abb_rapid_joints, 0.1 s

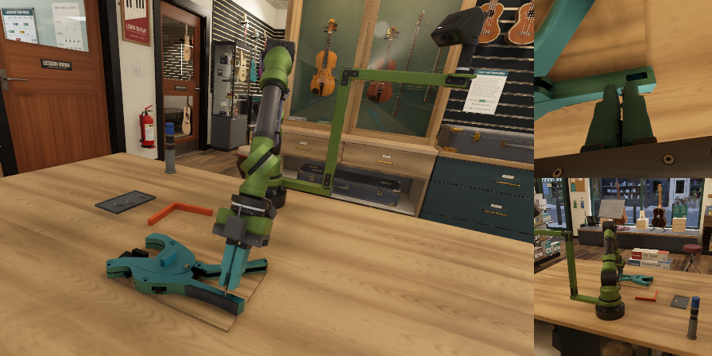R joints -24 33 -6 105 -19 22 26, 488 135 54, 42 0 -91, 0 100 0, 8. Camera 854 318 388, -89 -32 -31, -37 93 9
MoveAbsJ [-23.8,32.6,-6.4,105.3,-19.3,22.4,25.6], vmax, fine, tool0;
g_MoveTo 8.2;

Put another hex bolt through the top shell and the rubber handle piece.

MoveAbsJ [-23.9,32.8,-6.5,105.4,-19.2,21.9,25.9], vmax, fine, tool0;
g_MoveTo 0.1;
